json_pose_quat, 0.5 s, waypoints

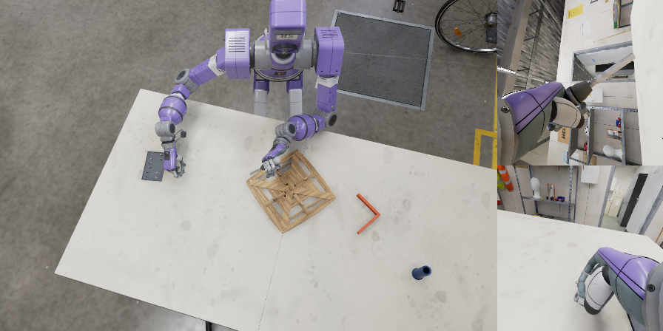R 485 -449 45, 19 41 -89, 95 -32 6, 0, tips 17 40 105, 19 53 107, 6 45 63, -10 43 56. L 586 -37 221, 95 21 -24, -31 78 -54, 0, tips 35 -63 103, 20 -36 69, 5 -35 68, -9 -32 63. Base. Camera 1170 -88 1689, -40 -4 -92, -1 100 -3
{"right": {"position": [0.485, -0.449, 0.045], "rotation": [0.113, -0.785, -0.573, -0.204], "gripper": 0.000, "thumb": [0.017, 0.040, 0.105], "index": [0.019, 0.053, 0.107], "middle": [0.006, 0.045, 0.063], "ring": [-0.010, 0.043, 0.056]}, "left": {"position": [0.586, -0.037, 0.221], "rotation": [0.606, -0.310, 0.723, -0.114], "gripper": 0.000, "thumb": [0.035, -0.063, 0.103], "index": [0.020, -0.036, 0.069], "middle": [0.005, -0.035, 0.068], "ring": [-0.009, -0.032, 0.063]}, "base": [0.000, 0.000, 0.000]}

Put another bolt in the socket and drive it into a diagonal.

{"right": {"position": [0.514, -0.356, 0.070], "rotation": [0.193, -0.705, -0.629, -0.264], "thumb": [0.018, 0.043, 0.104], "index": [0.019, 0.051, 0.105], "middle": [0.006, 0.044, 0.063]}, "left": {"position": [0.585, -0.013, 0.258], "rotation": [0.590, -0.404, 0.688, -0.119], "thumb": [0.034, -0.064, 0.102], "index": [0.022, -0.047, 0.057], "middle": [0.005, -0.044, 0.061], "ring": [-0.010, -0.040, 0.053]}}
